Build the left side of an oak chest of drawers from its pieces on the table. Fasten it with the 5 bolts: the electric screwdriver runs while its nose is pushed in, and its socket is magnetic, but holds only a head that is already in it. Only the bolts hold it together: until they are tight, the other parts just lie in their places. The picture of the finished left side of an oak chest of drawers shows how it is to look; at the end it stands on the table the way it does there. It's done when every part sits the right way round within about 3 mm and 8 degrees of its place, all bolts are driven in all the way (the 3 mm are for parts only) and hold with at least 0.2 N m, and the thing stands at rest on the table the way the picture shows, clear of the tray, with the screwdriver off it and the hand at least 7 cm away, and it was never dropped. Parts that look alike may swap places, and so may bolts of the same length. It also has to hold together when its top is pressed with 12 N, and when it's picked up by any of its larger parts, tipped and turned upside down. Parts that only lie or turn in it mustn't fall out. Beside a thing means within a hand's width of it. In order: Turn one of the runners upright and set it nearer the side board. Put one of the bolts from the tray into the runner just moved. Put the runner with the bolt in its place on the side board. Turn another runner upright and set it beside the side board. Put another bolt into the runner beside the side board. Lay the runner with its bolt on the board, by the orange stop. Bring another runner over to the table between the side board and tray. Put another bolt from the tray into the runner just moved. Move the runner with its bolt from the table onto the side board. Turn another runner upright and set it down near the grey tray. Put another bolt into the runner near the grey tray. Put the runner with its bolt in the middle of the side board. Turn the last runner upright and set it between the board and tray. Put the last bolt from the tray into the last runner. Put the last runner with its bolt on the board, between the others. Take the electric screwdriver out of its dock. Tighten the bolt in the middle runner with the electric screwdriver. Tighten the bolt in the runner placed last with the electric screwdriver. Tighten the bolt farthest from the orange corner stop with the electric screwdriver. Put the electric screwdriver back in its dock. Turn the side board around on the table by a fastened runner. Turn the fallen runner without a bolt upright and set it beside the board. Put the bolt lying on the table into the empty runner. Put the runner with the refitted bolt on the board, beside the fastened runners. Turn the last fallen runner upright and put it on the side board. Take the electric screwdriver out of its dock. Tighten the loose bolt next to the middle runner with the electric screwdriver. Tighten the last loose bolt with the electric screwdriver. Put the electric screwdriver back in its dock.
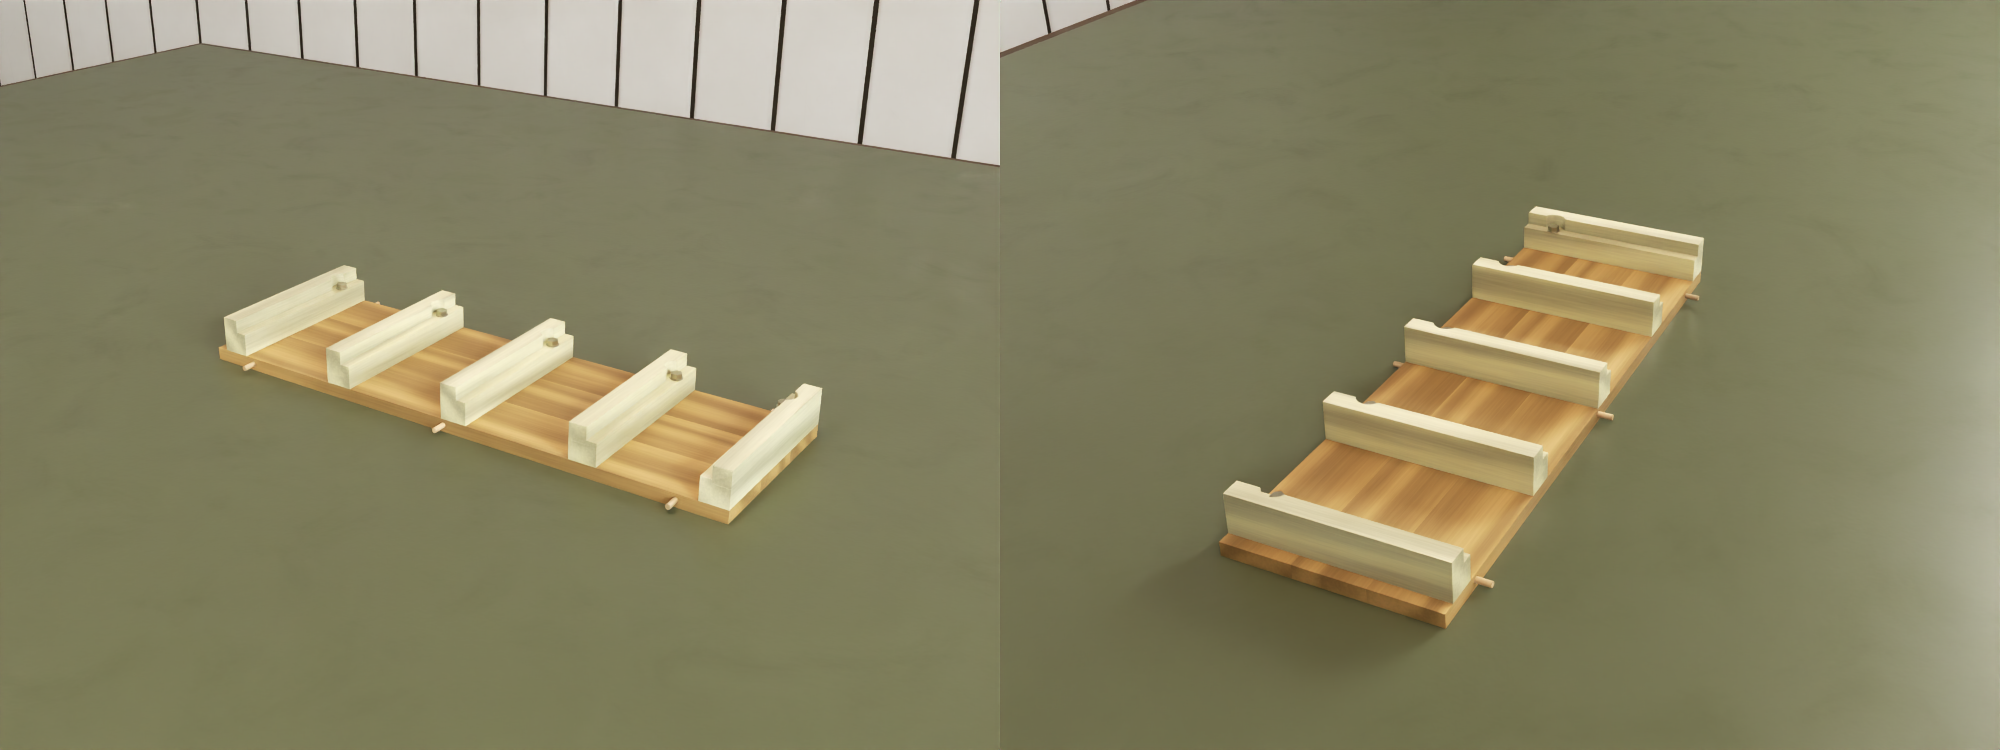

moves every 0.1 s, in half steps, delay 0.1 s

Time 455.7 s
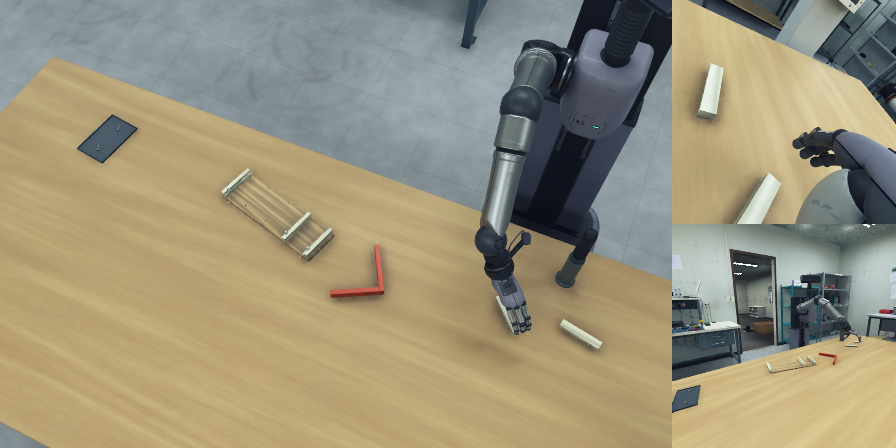C557 R596872434520598505531498405081t512477596i518602597m504602598r489603595e594786511

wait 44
R502502501
R499512502
R497524500
R494538501
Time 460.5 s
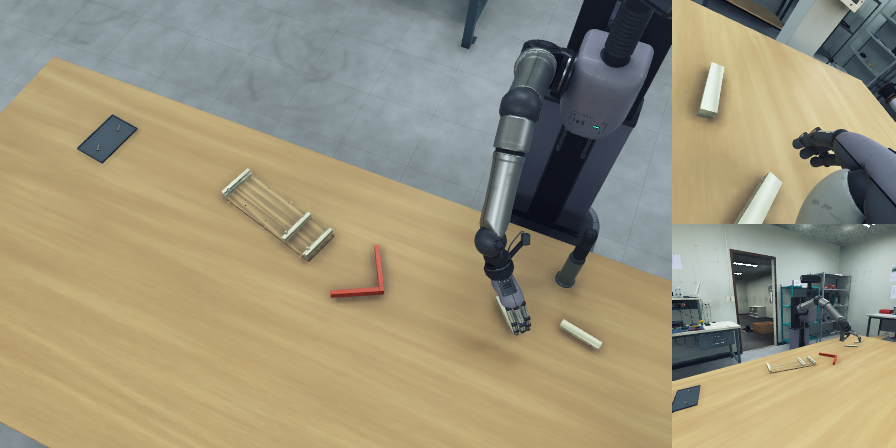C557 R595874434520598505531498405081t512477596i518602597m504602598r489603595e594787511

R496546499
R497544500
R499540502
R502530501
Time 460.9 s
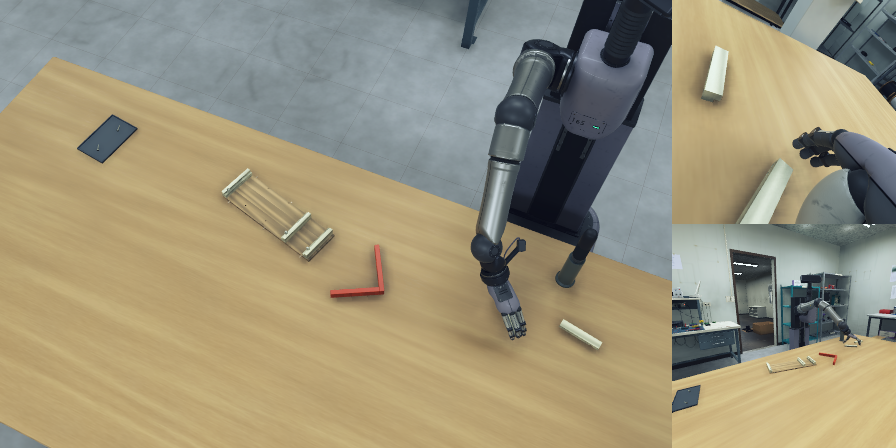C557 R594881434520598505531498405081t512477596i518602597m504602598r489603594e592792510

R502522501
hold
hold
R502500501
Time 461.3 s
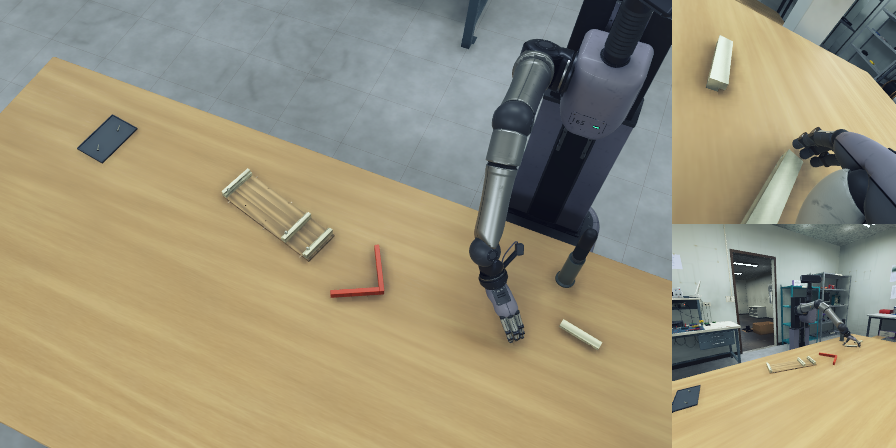C557 R594884434520598505531498405081t512477596i518602597m504602598r489603594e591794509

Rt500504502i500495503m500495503r500495503
Rt500505503
Ri500495503m500495503r500495503
Rt500503502i500496503m500496503r500496503
Rt500502501i500496502m500497502r500496503
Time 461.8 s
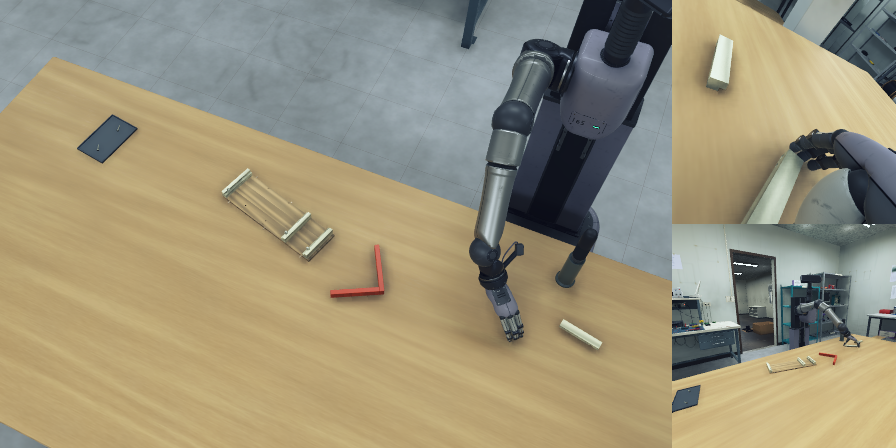C557 R594884434520598505531498405081t512482599i518596600m504596601r489597598e591795509

Rt500502501i500497502
Ri500499501
Ri500498501m500499500r500495502
Rt500503501i500496501
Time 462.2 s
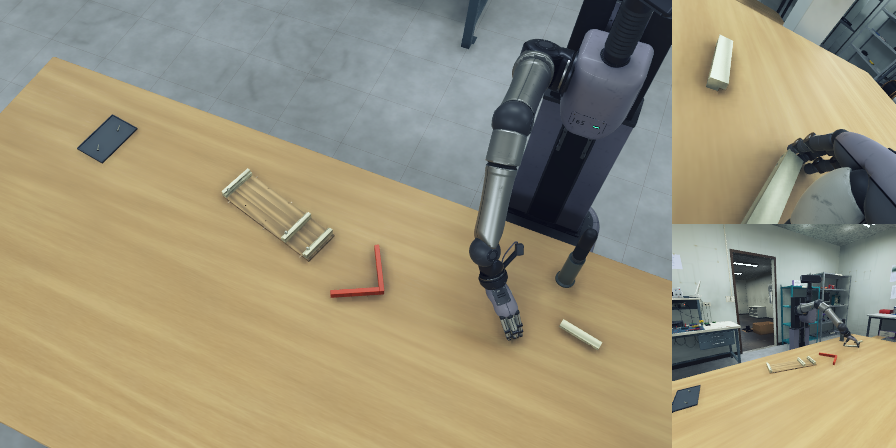C557 R594884434520598505531498405081t512482600i518594602m504594603r489592601e591795509

Ri500495502m500497502r500495502
Rt500506502i500494503m500496502r500496501
hold
Rt500504501i500495502
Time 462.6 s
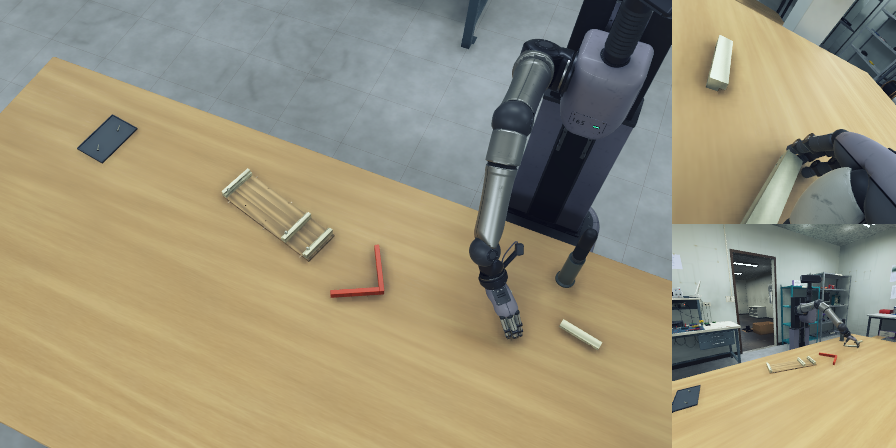C557 R594884434520598504531498405081t513484600i518594602m504593604r490588602e591794509

Rt500502501i500495502m500497501
Rt500501500i500496501m500498500r500499500
hold
R504500501499498504500t499501500
R504500501496498512500
R506498502493496522500t499505502i500496502m500498501
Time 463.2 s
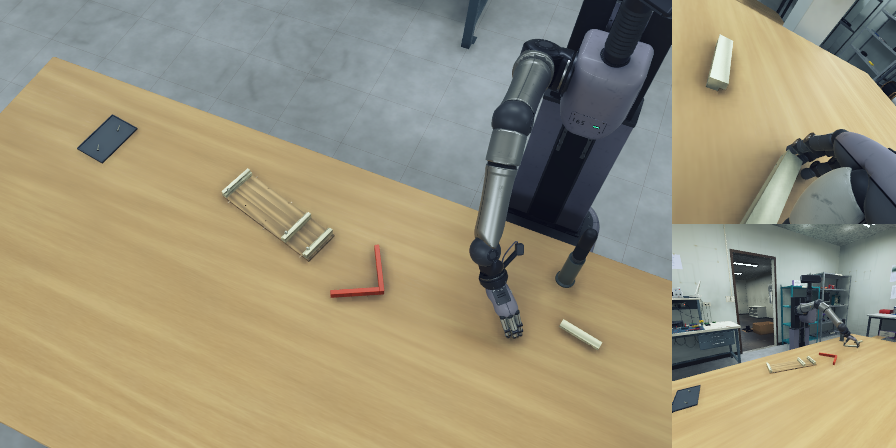C557 R594884434517599503531498405081t513483600i518593602m504593603r490587602e591794509

R509496502490494530500t499506502
R512494504488492536500i500495502
R515494504486490539500t499503501i500495502
R512496504484486541500t500502500
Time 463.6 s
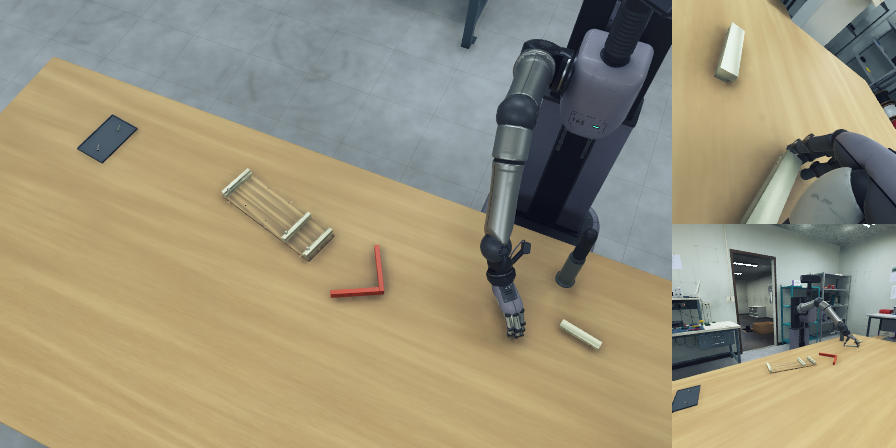C557 R595883434497600497536498407081t513484601i518594602m504594604r490587602e594789510

R512498504484484541500t500501500i500496501
R511498506482482541500
R511500506482480541500
R510500507481478538500t499504501i500495502
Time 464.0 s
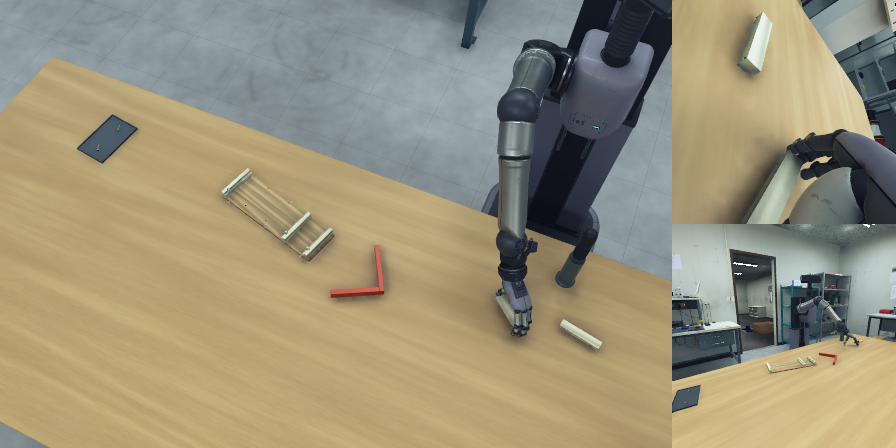C557 R596882434478597487544498410081t513484600i518594602m504594604r490587602e592787512

R510500507481476538500t499505501
R510502507480476537500
R510502507478476536500m500497500e460524513
R510502507476478535500t499504502i500494503
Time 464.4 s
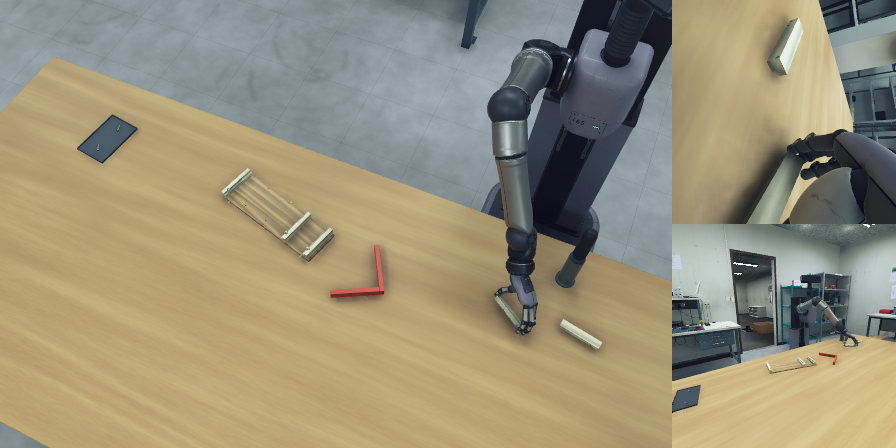C557 R597882435461588473556499417081t513485600i518594602m503594604r490587602e587789514

R510502507475478534500
R508502506475480534500
R508502506473482532500t500503501i500495502m501497501
R508502506474486531500t500499499i500501499m500499500r500504499
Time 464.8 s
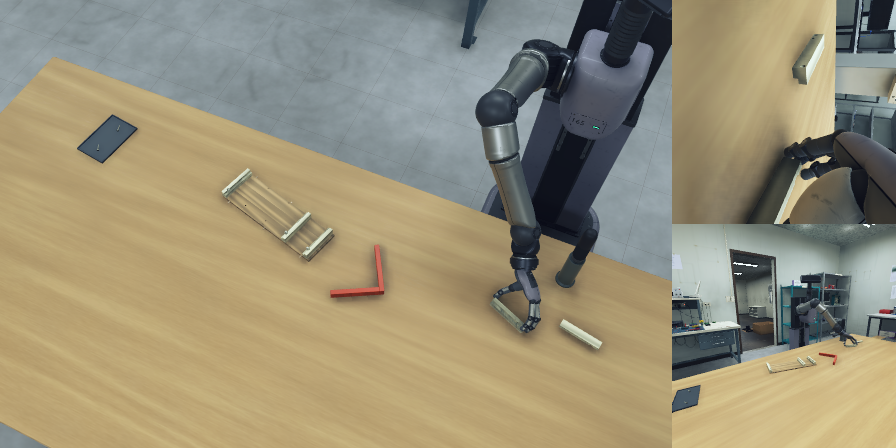C557 R598882435449574456565500424081t512488602i518589604m503592604r490587602e582793515

R508502506475490526500t501498499i500506497m500502499r500508498
R502498501502502497500i500506497r500507498
Ri500505498m500501500
R498496496511504488500i500504498
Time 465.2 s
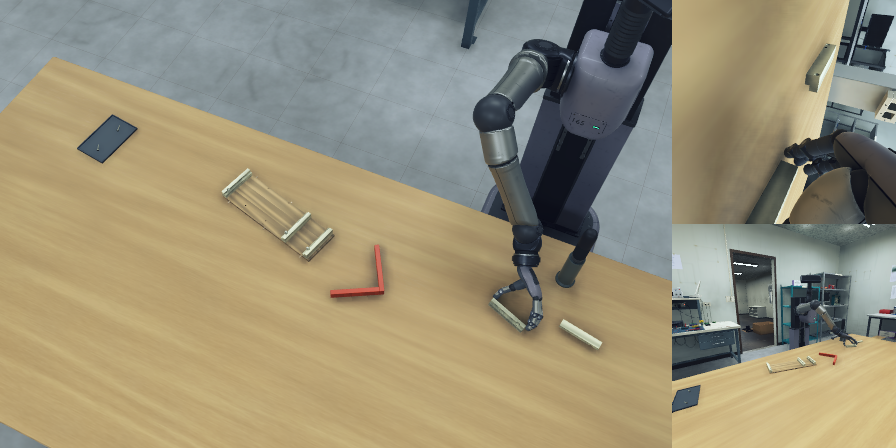C557 R598882435446569452566499425081t513486601i518591603m503594603r489594600e582794515

hold
R500498500i500503498
R502498501
R502496501499500502500i500503499
R503496502495498504500i500504498
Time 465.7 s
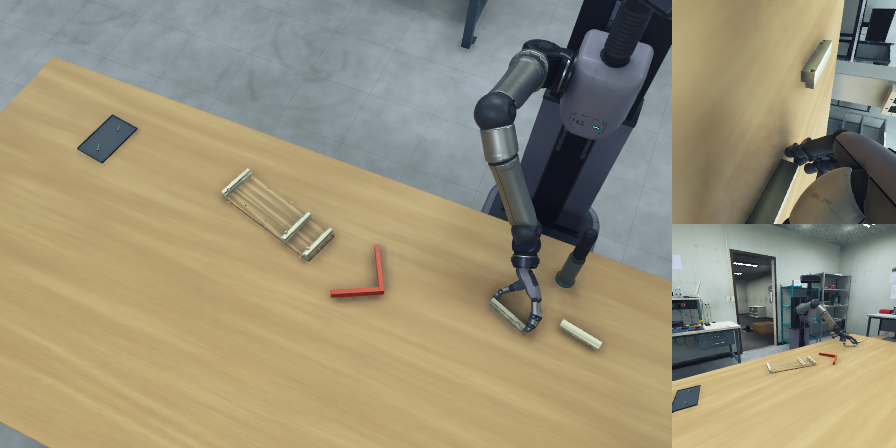C557 R598882435447571453566500425081t513486601i517592603m503594603r489594600e582794515

R503496502490496510500
R504498505485494514500i500503498
R505500504484494518500
R505502504484496518500i500503499
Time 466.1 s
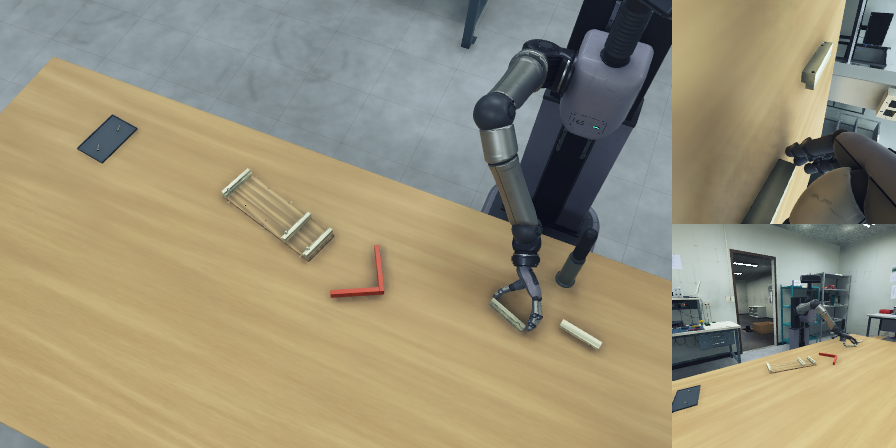C557 R598881435444564447568499427081t513486601i517592603m503594603r489594600e581795515

R506502502486498515500t500494497i500508494m500508495r500507495
Rt499491495i500510493m500509494
R503500502t499492496i500507495r500507495
Rm500503498
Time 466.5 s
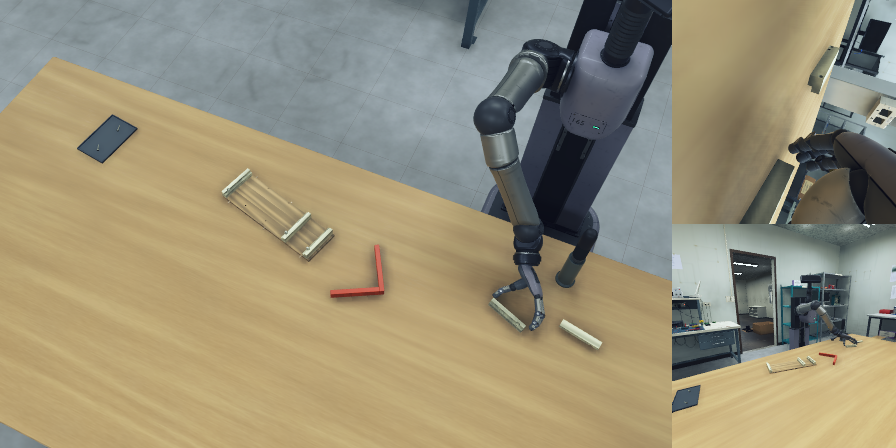C557 R598881436441558443569499427081t513479598i517600598m503601599r489600596e582797514

Rt500499499
hold
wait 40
R502492501
R502480501i500498501m500499501
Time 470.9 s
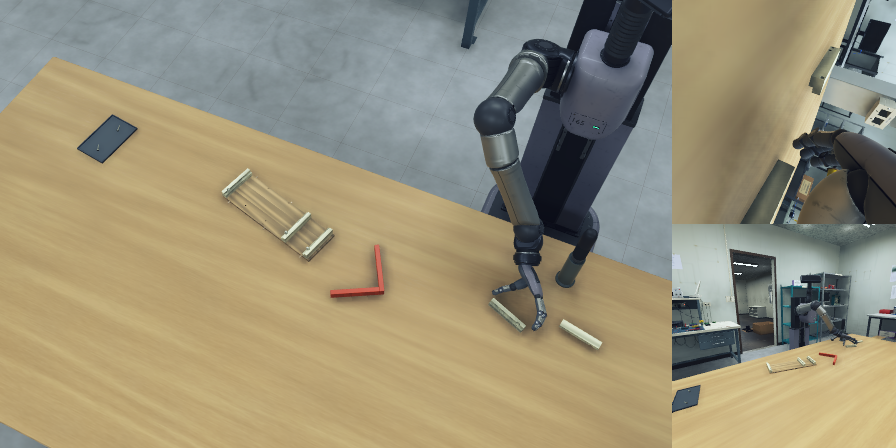C557 R598881436441557443569499427081t512477596i517602597m503602598r489602594e582797514

R502464501501502498500t500507505i500489507m500491506r500491506e497472510
R499448502502506497500t500512507i500487507m500488507r500488507
R497442498507518490500i500486507m500487506r500488507
R490444493513532482500t500508504i500486504m500487503r500488503
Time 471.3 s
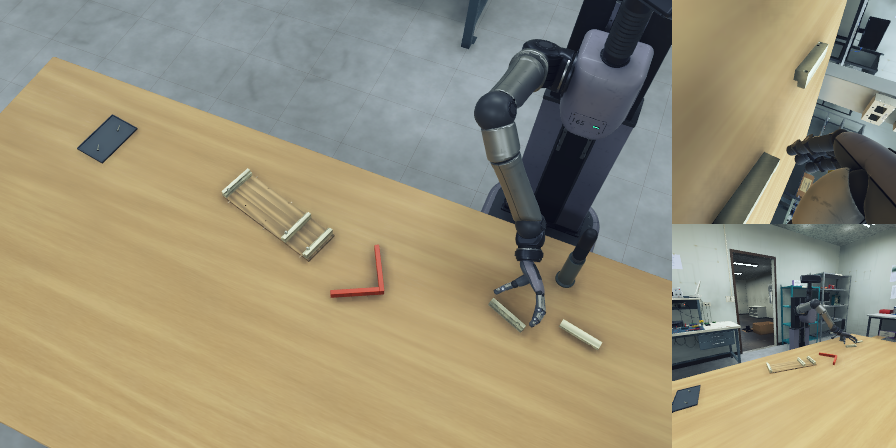C557 R598875436440559446566499425081t512487602i517589604m503591604r489592601e582791516

R485452486518544476500t500513503i500490502m500488501r500489501
R480460483520552470500t500511502i500488500m500488500r500488500e540456497
R477468480518556466500t500510501i500491500m500488500r500488500
R477472480515558464500t500511500i500491500m500488500r500488500
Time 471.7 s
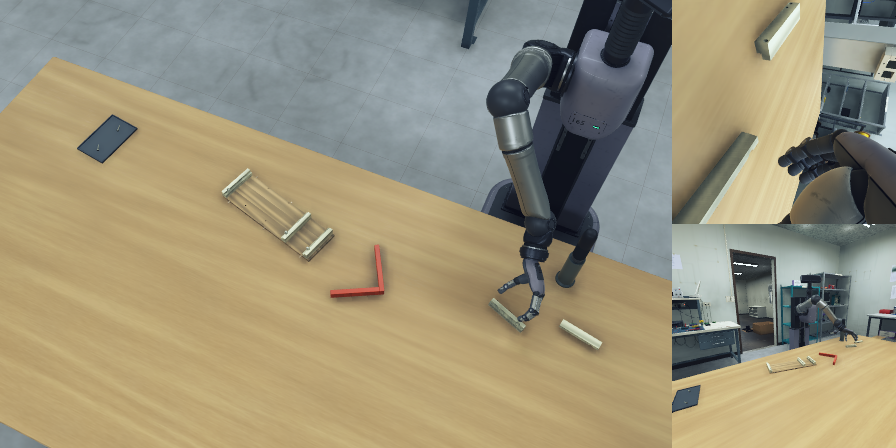C557 R594868434440575473540499409061t512501605i517573606m504574605r490575602e589783515

R476478482512558461500t500510500i500490500m500488500r500488500
R475484484510558460500t500509500i500491500m500489500r500488500
R472488484507558460500t500509500i500496500m500495500r500495500
R469492484503558460500t500509500i500495500m500496500r500496500
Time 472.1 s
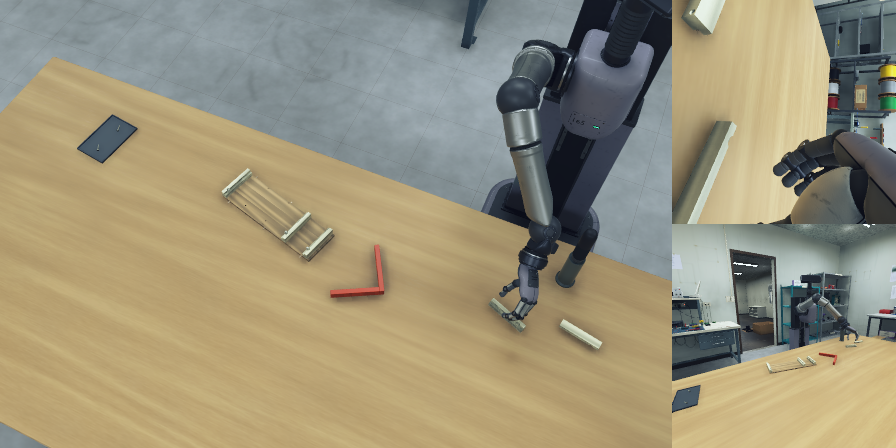C557 R590867433451587493513499401040t512511605i517564606m504563605r490564602e592782514

R469496484500558460500t501505499i500493499m500497499r500498500
R468500486497558460500t501514497i500487498m500493499
R468502489493556462500t502524493i500485496m500492498
R470504490489554464500t500499500i500504500m500501500
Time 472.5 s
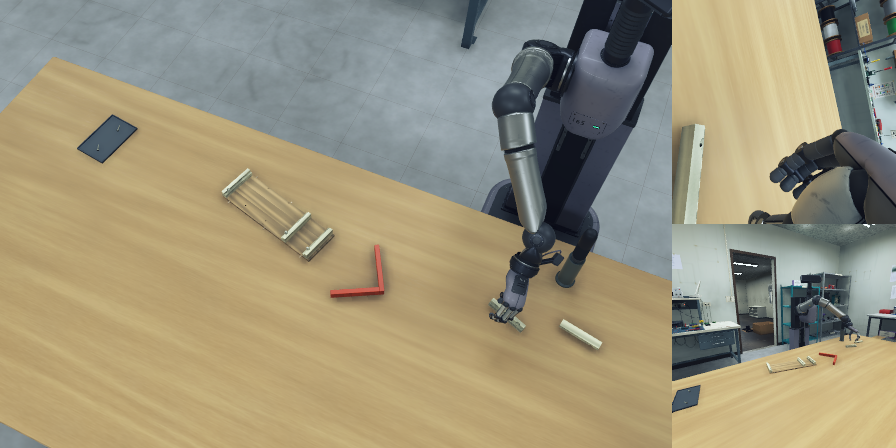C557 R585867431471596505480499402016t513526602i517552604m504557604r490562602e589786513

R472508491488552466500
R475510494487548470500t499487503m500505501
R479514494489542474500
R485514494488536479500
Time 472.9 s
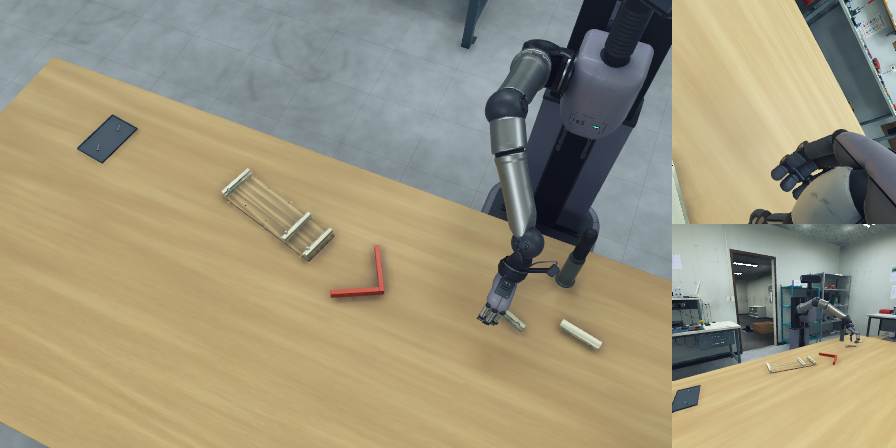C557 R581870430492600503451499413030t513518604i517561605m504561605r490562602e587790513

R490516497489528484500
R494514498491522488500
R497512500493516492500
hold
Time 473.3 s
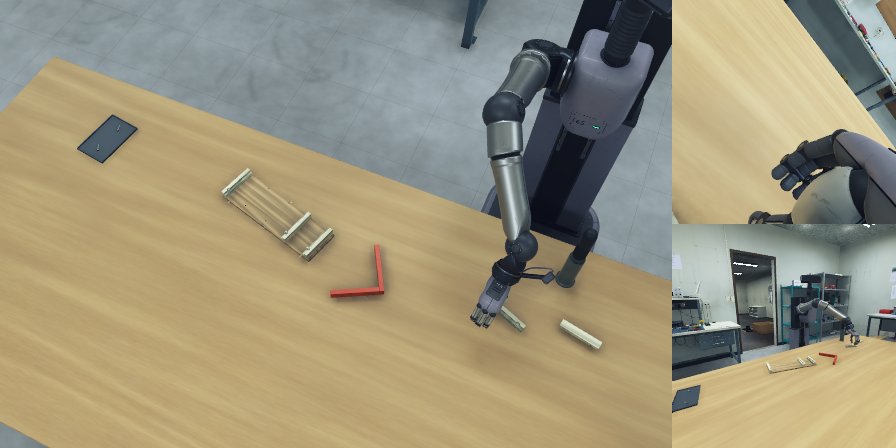C557 R581873429499600499441498420031t513518604i517561605m504561605r490562602e586792513

hold
hold
hold
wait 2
B497502500
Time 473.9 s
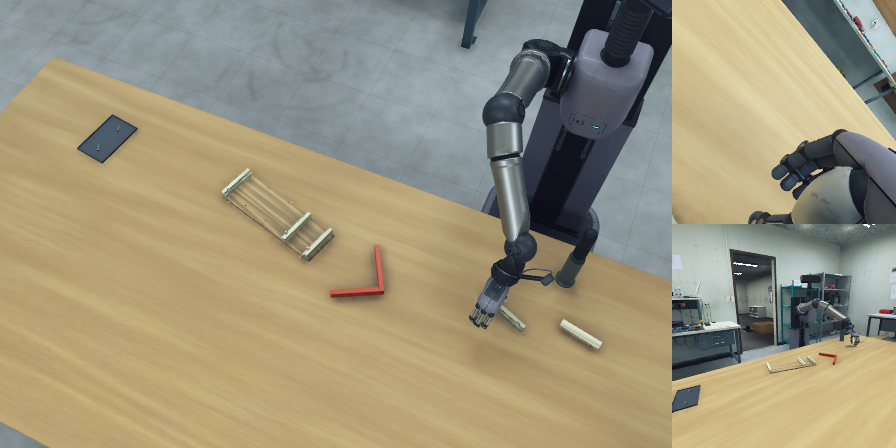C557 R580873429499600499440498420031t513518604i517561605m504561605r490562602e586792513

B488510500
R503496502 B477520500
B469527500
B469526500
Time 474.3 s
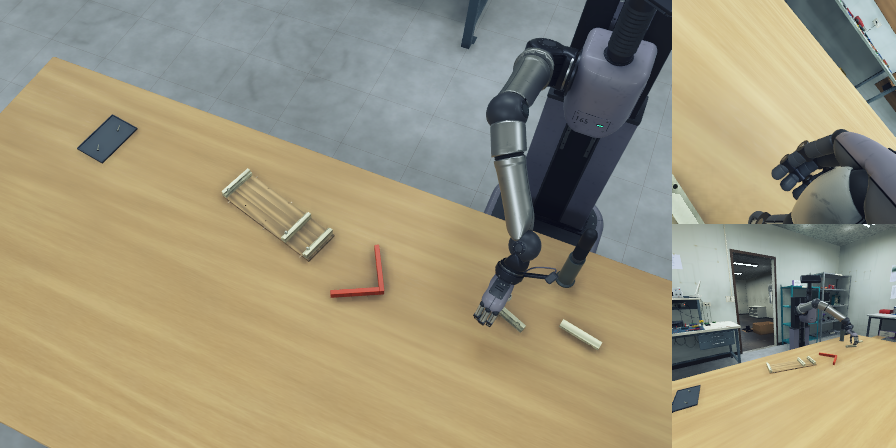C557 R588873433499600499440499420031t513518604i517561605m504561605r490562602e596792517

B477520500
B489509500
hold
hold
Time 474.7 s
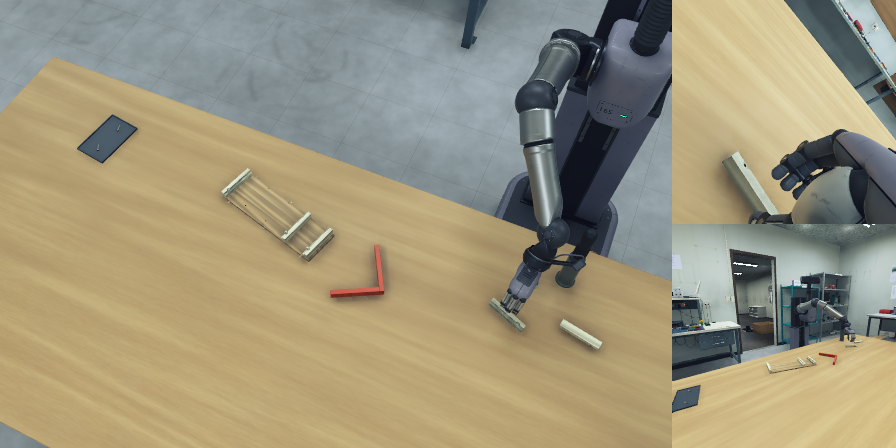C557 R599872438498600499440498420031t513518604i517561605m504561605r490562602e604792521

hold
hold
hold
hold
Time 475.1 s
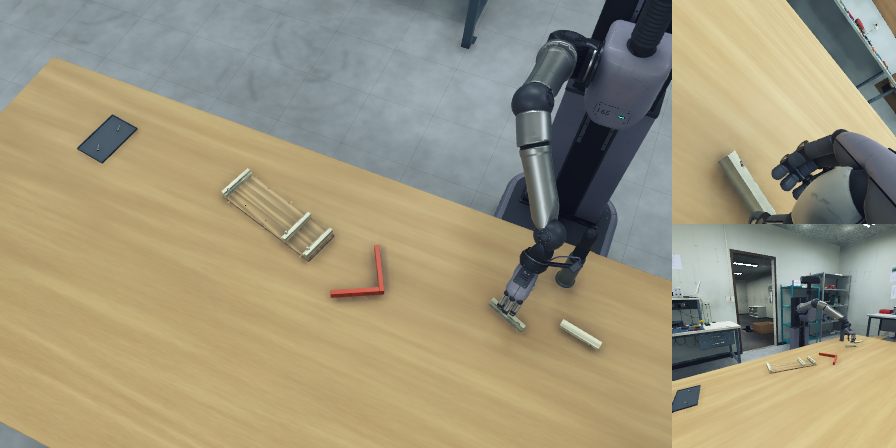C557 R598873437499600499440498420031t513518604i517561605m504561605r490562602e604792521

hold
hold
hold
hold
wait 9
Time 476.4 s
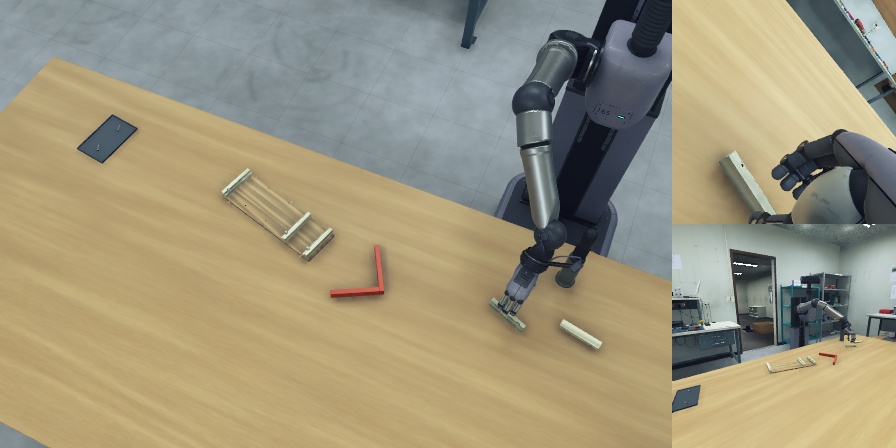C557 R598873437499600499440498420031t513518604i517561605m504561605r490562602e604792521

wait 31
R498502499
R494508495
R486520492
R480530487500498500500
R480538487
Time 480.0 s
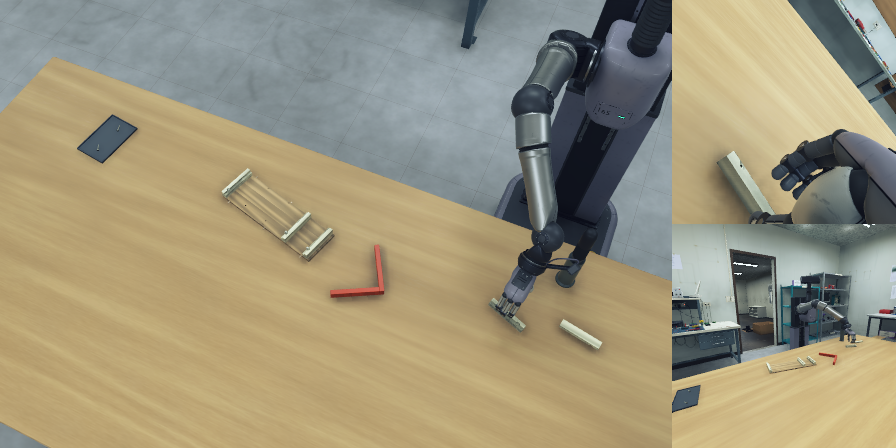C557 R596876436499600499440498420031t513518604i517561605m504561605r490562602e603795520

R484538491
R494536495
R498530499
R502520501
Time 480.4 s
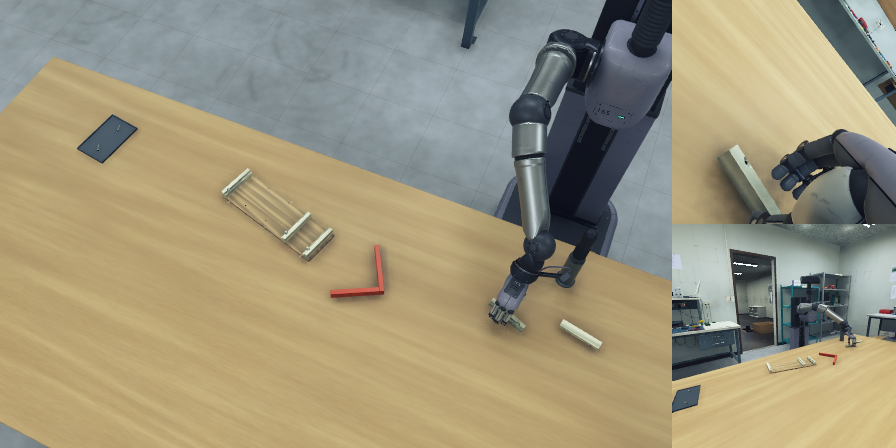C557 R594882435499600499440499420031t513518604i517561605m504561605r490562602e604801518

hold
hold
R502500501
Rt500505500i500496500m500496500r500495500
hold
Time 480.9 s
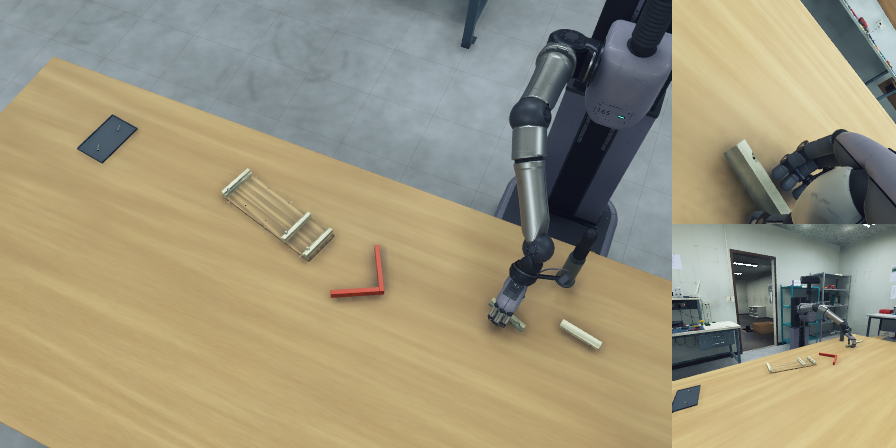C557 R594884435499600499440498420029t513519604i517561605m504560605r490561602e604802518

Rt500505500i500496500m500496500r500495500
Rt500504500i500496500m500496500r500495500
Rt500504500i500496500m500496500r500495500
Ri500496500m500496500r500495500
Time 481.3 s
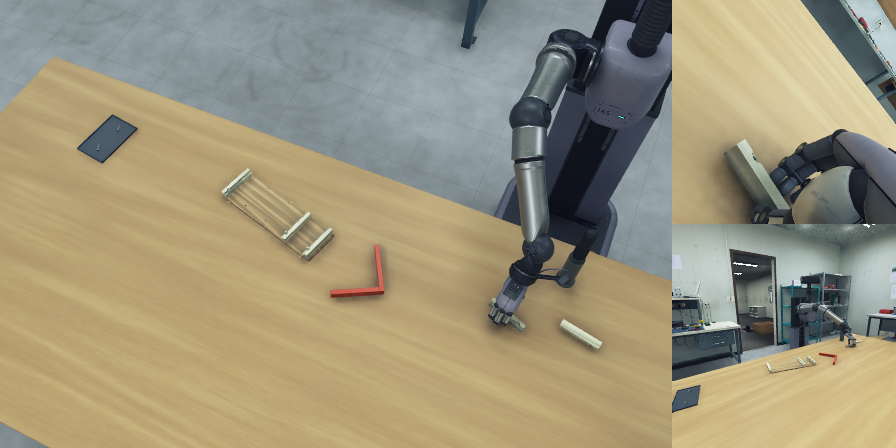C557 R594884435499600499440498420018t513524604i517555605m504555605r490554602e604802518

Rt500503500i500496500m500496500r500495500
Rt500504500i500496500m500496500r500495500
Rt500504500i500496500m500496500r500495500
Rt500499500i500501500m500495500r500495500
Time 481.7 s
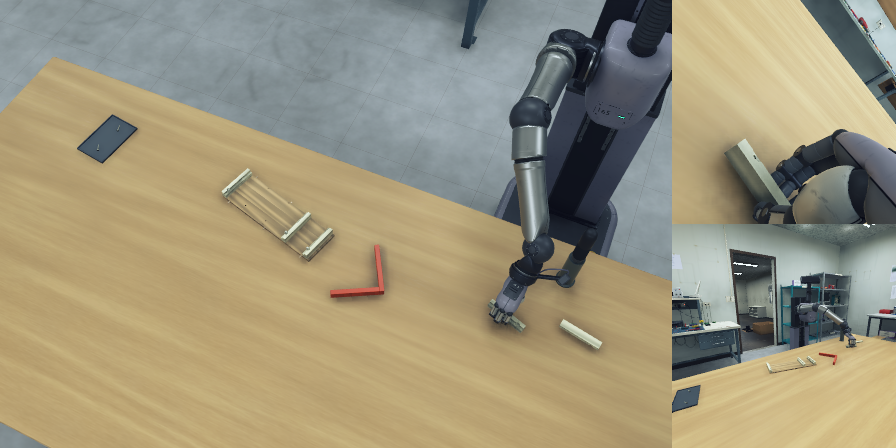C557 R594883435499600499440498420012t513526605i517552606m504550605r490548602e604802518

Rt500503499i500499500m499500500r500497500
Rt500508498i500496499m500500499r500499499
Rt501513496i500494498m500499499
Rt500513496i500493498r500499499
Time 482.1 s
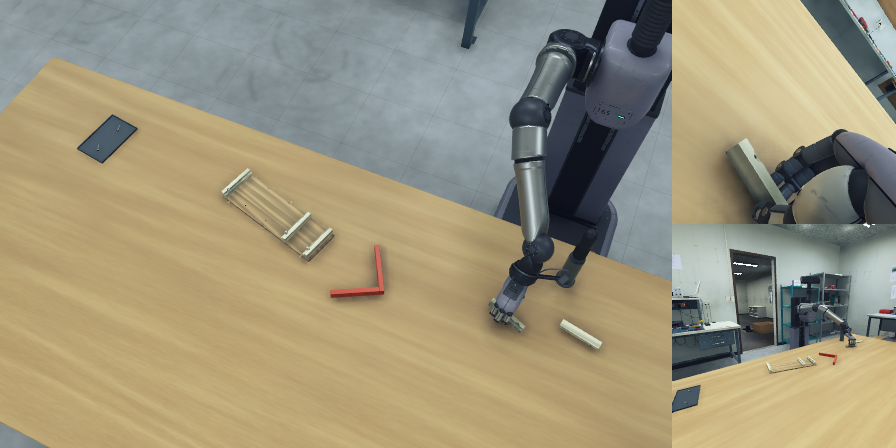C557 R594884435499600499440498420012t513527605i517552606m503550605r489547602e604802518

Rm500497499
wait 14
Ri500492498
hold
hold
hold
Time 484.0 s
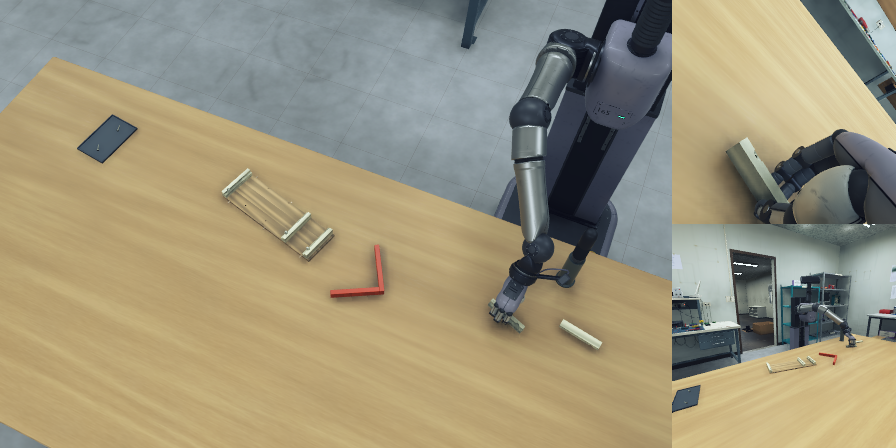C557 R594883435499600499440498420010t513528604i518551606m503550605r489547602e604802518

hold
hold
Rr501498499
Rt499511497
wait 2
Rr500499500
hold
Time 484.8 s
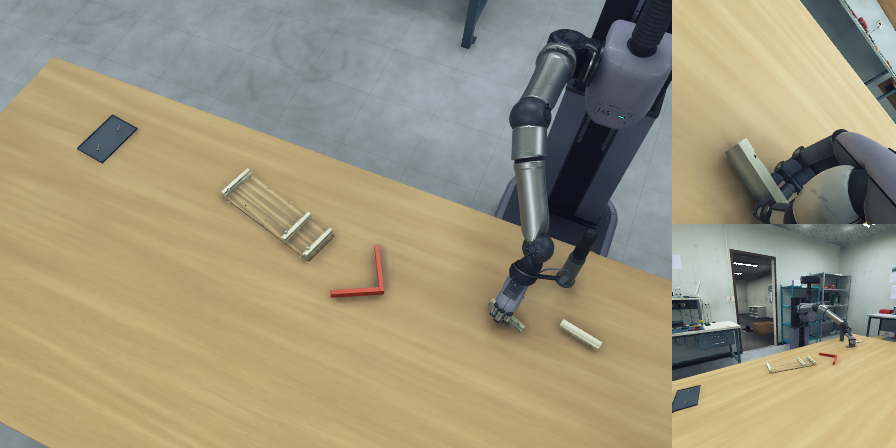C557 R594884435499600499440498420011t513527605i518551606m503550605r490547602e604802518

hold
Rt500512496r500498499
Ri499493497
hold
hold
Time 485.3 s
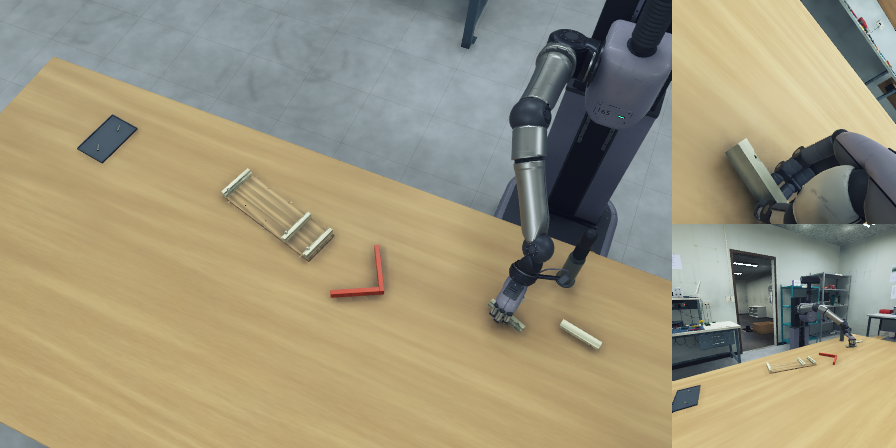C557 R594884435499600499440498420010t513527604i517551605m503550605r490547602e604802518

R502494501
R502484501
R500472503499496502500
R501466506499488504500
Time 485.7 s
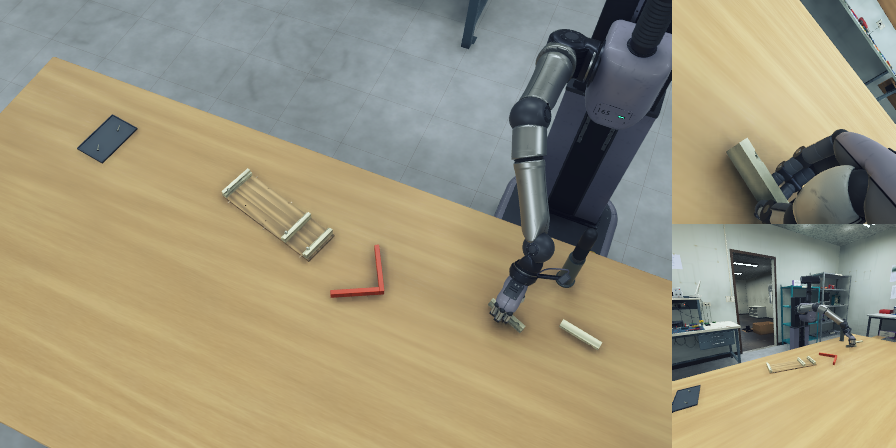C557 R594882435499600499441498419010t513528604i517551605m503550605r489547602e603801519

R502464511498476509500
R501468518499464512500
R500470530498454513500
R499474542498444513500
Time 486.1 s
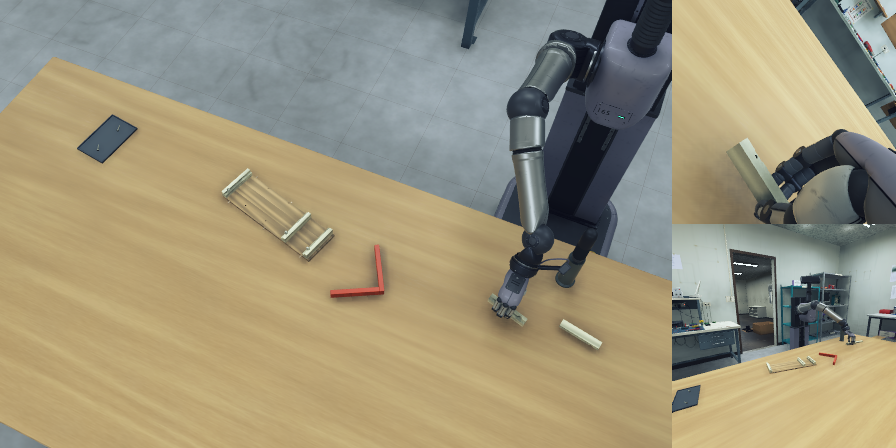C557 R593876438493600497459494409010t513528604i517551605m503550605r489547602e600795522

R498476553494440511500
R496480562492436507500
R494482571487438500500
R493486580483442492500
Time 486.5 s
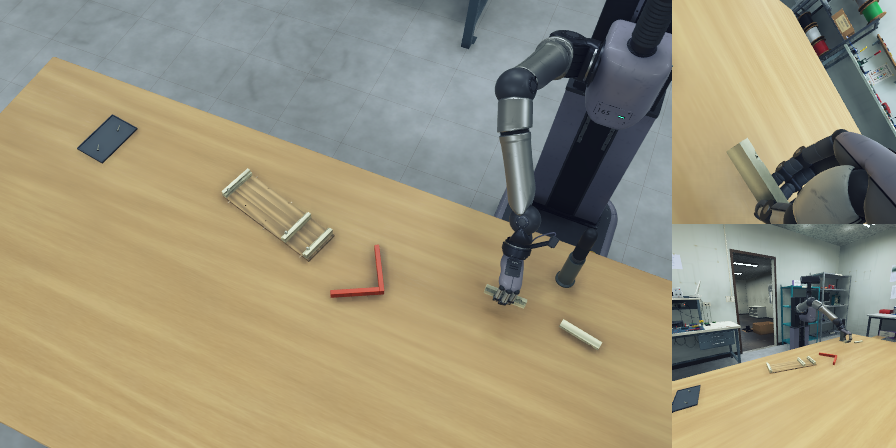C557 R591873445490599490489489401010t513528604i517551605m503550605r489547602e592788532

R492490584474450481500t500511497
R492492584468460469500
R491492578462470461500
R490494570459482454500
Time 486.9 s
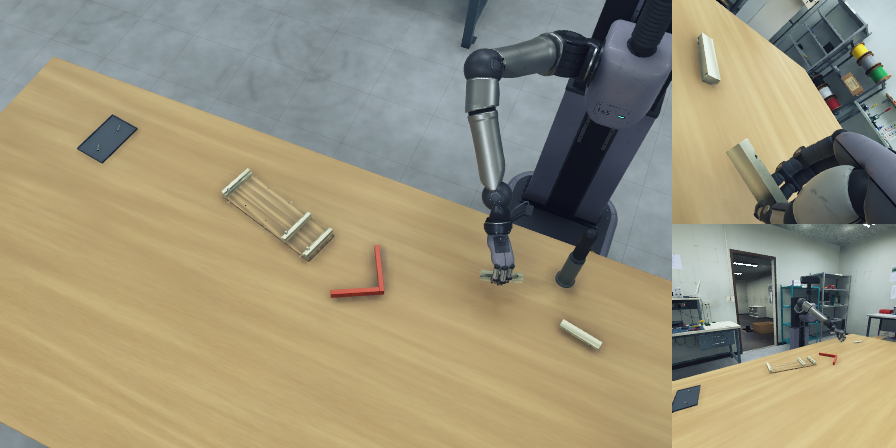C557 R591872457508596473511473404010t513527605i517551605m503549605r490547602e575795552

R488496563458488456500
R483498560459488462500
R483496560462482477500
R486496559469472502500
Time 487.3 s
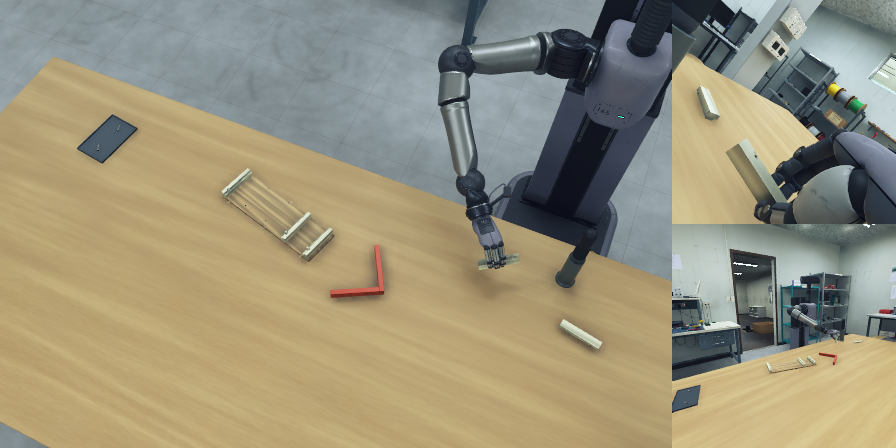C557 R589872466531583454510449414010t513527605i517551605m503549605r490547602e567811570

R492496561474462521500
R496496562478454533500e499478532
R495496564480450537500
R495498564481448538500
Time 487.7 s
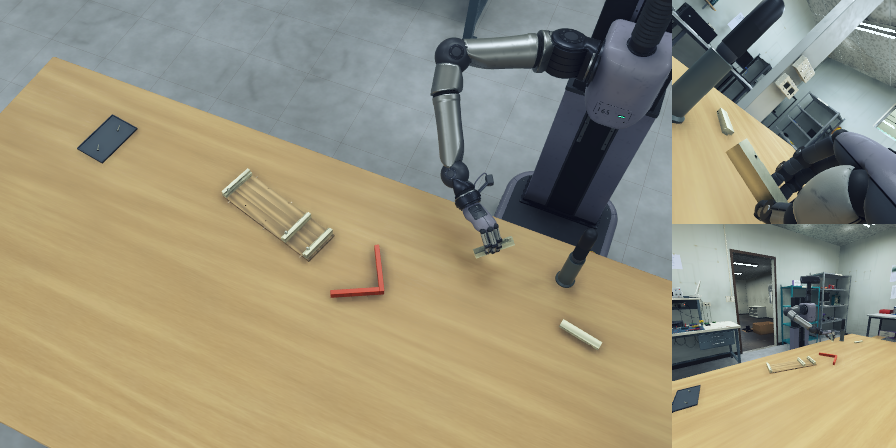C557 R588870476530581450537441428010t513527605i517551605m503549605r490547602e567810577

R494500565482448537500
R495500566485446536500
R495498566488444536500
R495498564491444536500
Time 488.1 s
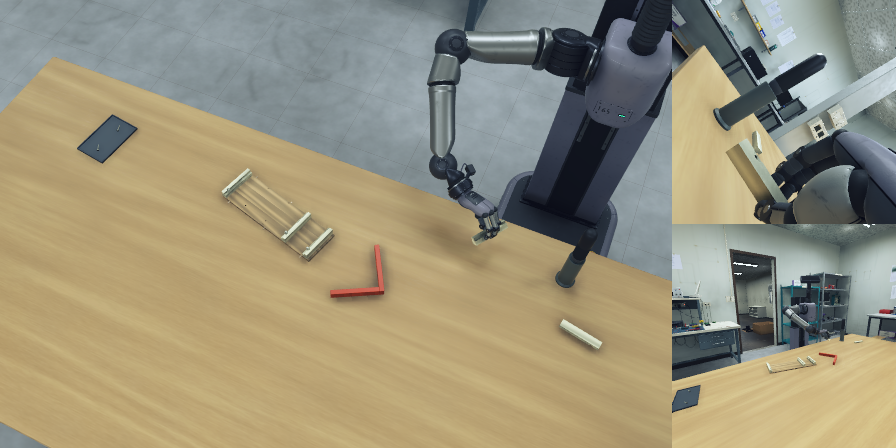C557 R587870486528582451567446449010t513527605i517551605m503549605r490547602e567807581

R494498561494444535500
R494498558496444535500
R495498554499442534500
R497498550504442535500
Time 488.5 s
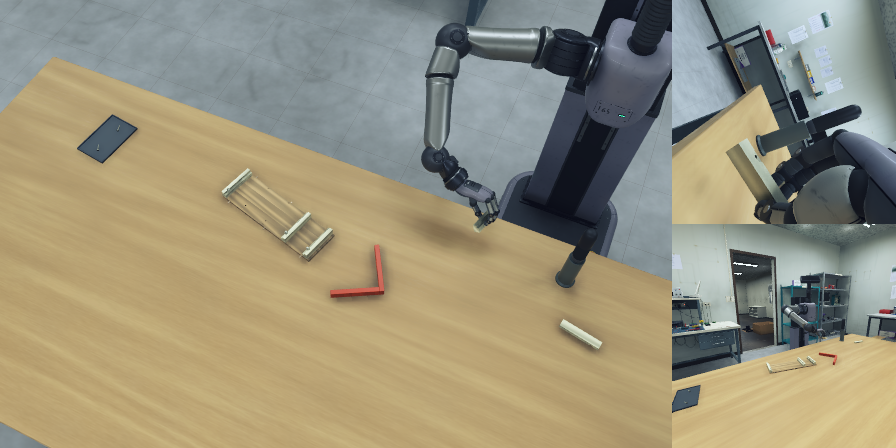C557 R586870496526586456589461476010t513527605i517551605m503549605r490547602e567804583

R498498546506442535500
R498498543509442534500
R497498540512444534500
R497500538515444534500e511460458
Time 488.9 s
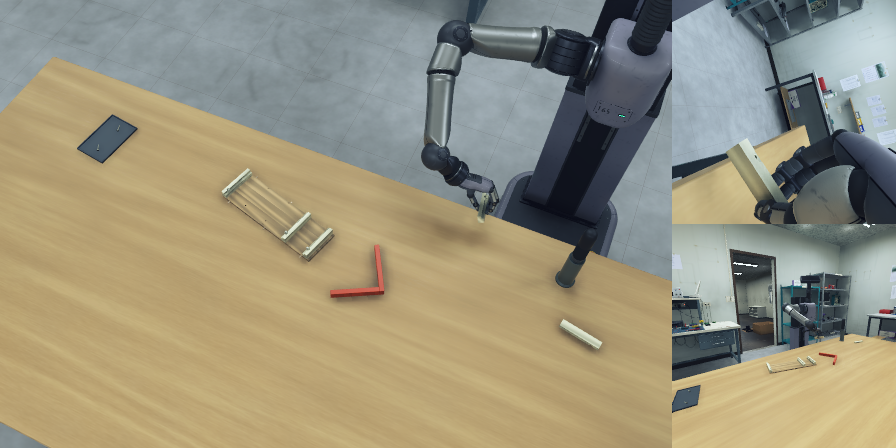C557 R586870503521592468598479505010t513528605i517551605m503549605r490547602e568800579

R498502536516444532500
R499502532520444530500
R500502530521444528500
R500502527521446528500
